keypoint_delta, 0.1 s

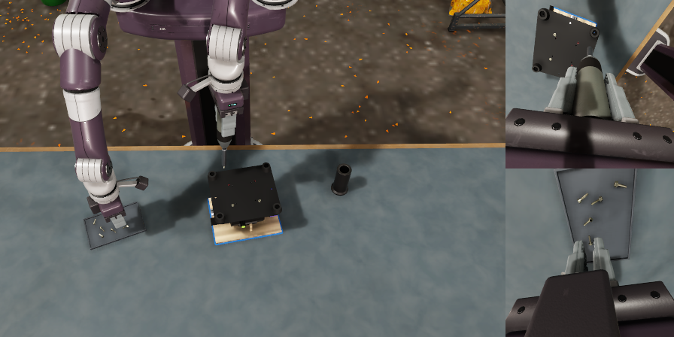R -350 1050 614, 0 100 0, -43 0 90, 14. L -67 791 707, -6 100 0, -32 -2 95, 36. Base. Camera 1101, 0 81 59, 100 1 0

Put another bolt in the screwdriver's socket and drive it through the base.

R502516501498499499498499499 L496499479519501495513500513 B500500500
